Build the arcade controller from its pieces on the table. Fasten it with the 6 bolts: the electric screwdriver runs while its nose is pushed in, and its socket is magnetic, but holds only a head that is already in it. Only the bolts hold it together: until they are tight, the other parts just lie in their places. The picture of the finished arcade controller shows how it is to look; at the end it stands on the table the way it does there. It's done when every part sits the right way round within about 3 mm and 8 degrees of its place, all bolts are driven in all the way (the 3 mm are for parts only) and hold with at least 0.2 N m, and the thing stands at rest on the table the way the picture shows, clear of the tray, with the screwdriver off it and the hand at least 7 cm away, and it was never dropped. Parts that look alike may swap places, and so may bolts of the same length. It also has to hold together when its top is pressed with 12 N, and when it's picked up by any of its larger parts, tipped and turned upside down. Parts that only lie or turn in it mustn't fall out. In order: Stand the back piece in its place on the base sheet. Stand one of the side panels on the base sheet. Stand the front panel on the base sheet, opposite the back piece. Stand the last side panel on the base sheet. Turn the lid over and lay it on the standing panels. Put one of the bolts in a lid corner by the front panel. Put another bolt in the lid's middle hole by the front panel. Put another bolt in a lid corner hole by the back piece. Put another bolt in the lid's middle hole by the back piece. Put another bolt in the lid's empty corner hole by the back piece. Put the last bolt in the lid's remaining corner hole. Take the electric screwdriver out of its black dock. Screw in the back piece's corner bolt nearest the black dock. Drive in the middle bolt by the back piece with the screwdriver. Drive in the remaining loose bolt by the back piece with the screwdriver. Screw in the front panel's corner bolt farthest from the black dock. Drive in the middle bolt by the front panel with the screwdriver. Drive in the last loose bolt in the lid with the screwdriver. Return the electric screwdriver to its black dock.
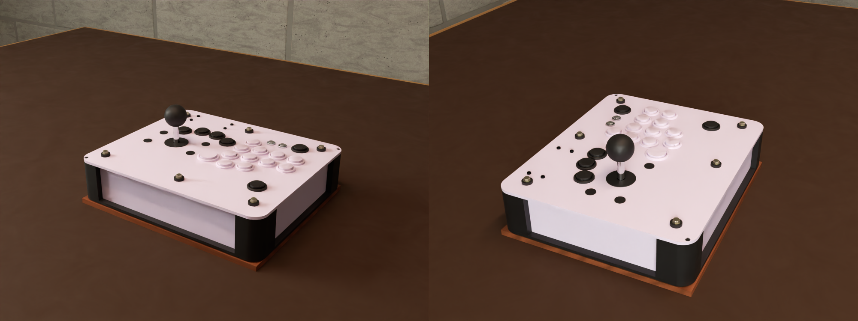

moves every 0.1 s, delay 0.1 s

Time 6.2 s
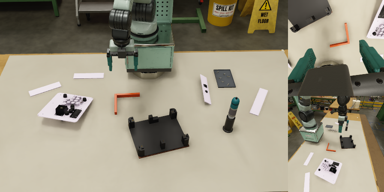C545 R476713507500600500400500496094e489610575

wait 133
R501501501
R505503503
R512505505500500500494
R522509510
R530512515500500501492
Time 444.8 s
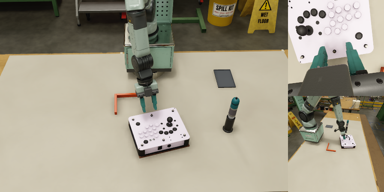C545 R507761494514595472403507475041e487630542

R548479496507502500500
R548479495506502500504
R549480495506502501500
R549481495506502501504
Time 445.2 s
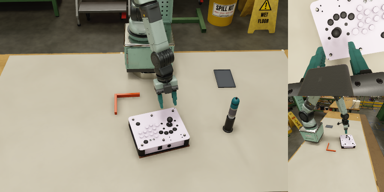C545 R527751492514597481403510479050e494628545

R548482497506502501500
R549483497506502502503
R549483499505502502500e525507496
R550483500504502503500
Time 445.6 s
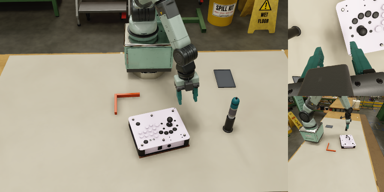C545 R547744491511599489402509483057e505629544

R549484501504502503500
R551484502504502503500
R550487502503502503500
R550489504503502503505
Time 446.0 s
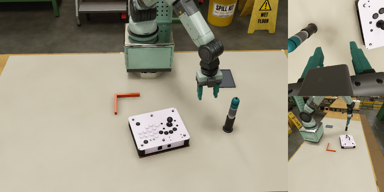C545 R570736491506600496401505486057e520634543

R550492504503502503500
R546494504502502503500
R539498503501501502497
R529502502501501502500
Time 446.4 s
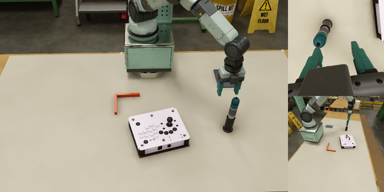C545 R588733493502600499401502489062e531640542

R519504500
R510505499
hold
hold
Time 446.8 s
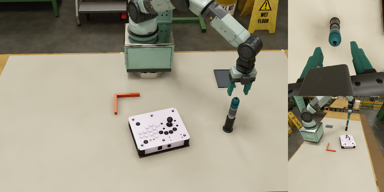C545 R597734493500600500400500490059e538646541

R500500500
hold
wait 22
R500503500
R500506500
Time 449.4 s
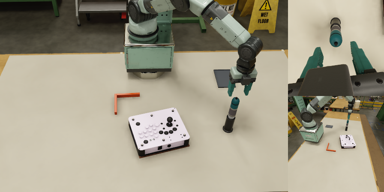C545 R597734493500600500400500490059e538646541

R500512500
R501518500500500500503
R500525500
R499529499500500500494e502514491
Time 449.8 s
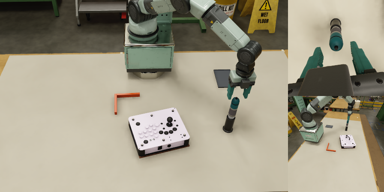C545 R597740493500600500400500490061e539648540

R499530499
R500529500500500500489
R501524501
R500518501
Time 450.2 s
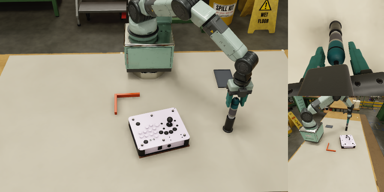C545 R597752493500600500400500490051e540654537

R500511500
R501506500
R501503500
R500502500500500500503
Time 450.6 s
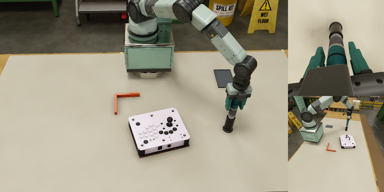C545 R598757493500600500400500490051e541657536

R499501500500500500460
R500500500500500500460
R500499500500500500460
R500499500500500500460
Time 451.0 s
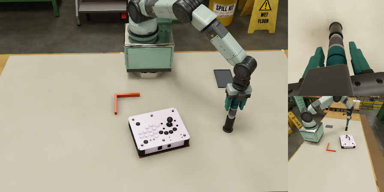C545 R598757493500600500400500490046e541657536

R500500500500500500461
hold
hold
hold
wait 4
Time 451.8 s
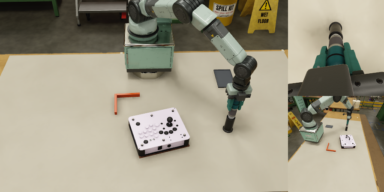C545 R597757493500600500400500490033e542657536

hold
R500500500
R500497500
R500493500
R500484500
R499476499
R500468499
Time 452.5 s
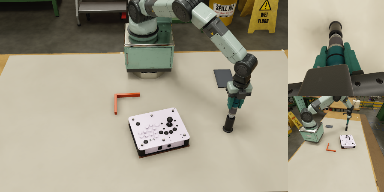C545 R597751493500600500400500490033e540654537

R500465500
R499464500
R496469499
R489475496
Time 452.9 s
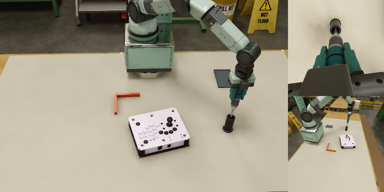C545 R597739493500600500400500490033e538649540

R481482492
R470490487
R462494483
R455498481
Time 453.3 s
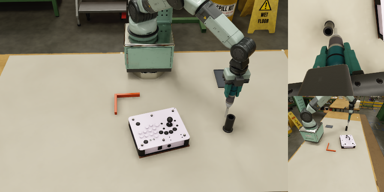C545 R585733488500600500400500490033e530642540

R453500480
R450501479e470493492
R452499481
R452499482
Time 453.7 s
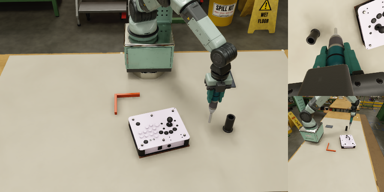C545 R568733481500600500401500490033e521640538

R454499482
R457500482
R463502485
R472504489
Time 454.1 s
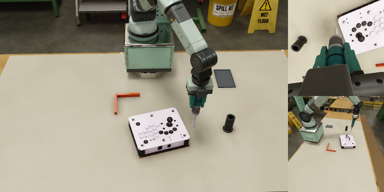C545 R547734473500600500400500490033e509639535

R482505493
R490505496
R497504499
hold
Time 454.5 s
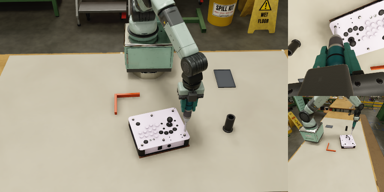C545 R543736471500600500400500490033e507639534

R500500500
hold
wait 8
R501501500
R501504501
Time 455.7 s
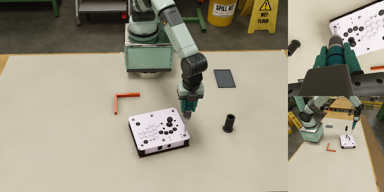C545 R543736471500600500400500490033e507640534

R502507502
R502508502
R501507501
R500504500
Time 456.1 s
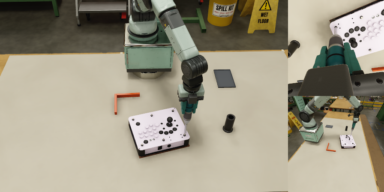C545 R543740472500600500400500490033e507641533

hold
hold
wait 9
R500501500
R500504500
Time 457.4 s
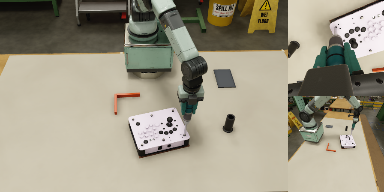C545 R543741472500600500400500490033e508641533

R500506500
R500506500
R500507500
R500505500
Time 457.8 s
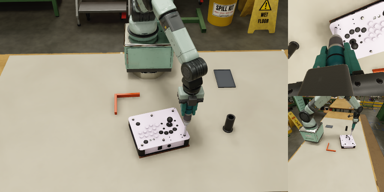C545 R543742471500600500400500490033e508642532

R500504501
hold
R501505502
hold
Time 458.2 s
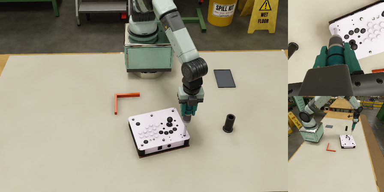C545 R542742471498600499400498490033e508642533

R502505500
hold
R500504500
R500504500
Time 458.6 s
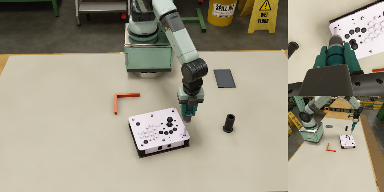C545 R543743471499600500400499490033e508642532

R500505500
hold
hold
hold
